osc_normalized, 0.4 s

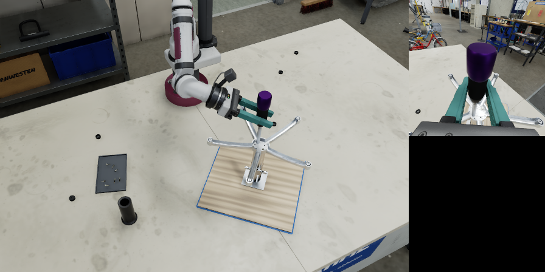R 475 42 275, 53 76 -37, 82 -57 1, 31. Camera 1041 -421 1014, -59 28 -75, 43 90 0

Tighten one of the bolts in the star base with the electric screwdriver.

[-0.002, -0.003, -0.018, 0.000, 0.000, 0.000, 1.00]
